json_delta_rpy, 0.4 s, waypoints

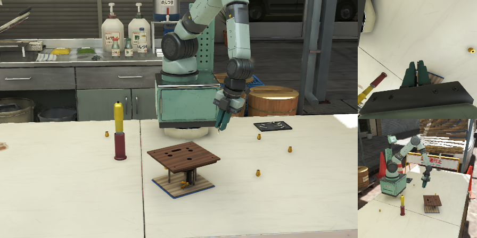R 337 89 148, -13 -24 -96, 60 75 -26, 11. Camera 1838 -210 707, -94 9 -33, 9 100 1

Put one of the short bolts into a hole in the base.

{"arm": {"position": {"x": 84.2, "y": -83.8, "z": 5.5}, "rotation": {"roll": -2.4, "pitch": -18.2, "yaw": -12.4}, "grip": 0.00}}
